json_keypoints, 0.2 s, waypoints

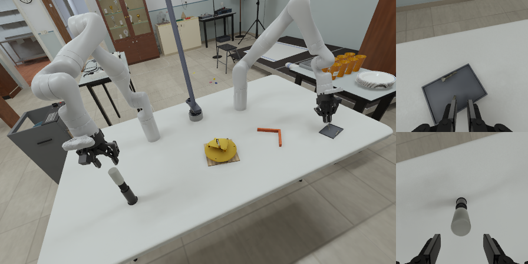R 473 -512 277, 0 0 -100, -26 -96 0, 60. L 514 608 69, 49 -11 -87, -23 -97 0, 15. Camera 1062 -295 749, -75 20 -63, 36 92 -14
{"right": {"points": [473.7, -512.2, 396.6, 483.9, -473.8, 276.5, 462.9, -551.0, 276.7]}, "left": {"points": [455.3, 621.8, 172.9, 509.6, 591.3, 68.8, 517.7, 625.4, 69.0]}}

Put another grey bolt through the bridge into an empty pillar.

{"right": {"points": [473.7, -512.2, 396.6, 483.9, -473.9, 276.5, 462.9, -551.1, 276.7]}, "left": {"points": [456.6, 645.9, 172.9, 505.2, 606.8, 68.8, 518.8, 639.0, 69.0]}}
